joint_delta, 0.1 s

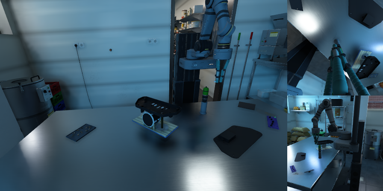R joints 2 -7 8 142 -8 35 -101, 437 18 245, 0 0 -100, 99 13 0, 14. Torso joints 827. Base. Camera 1286 -502 512, -93 3 -37, 5 100 -5

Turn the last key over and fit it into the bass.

R546539502451475559535491
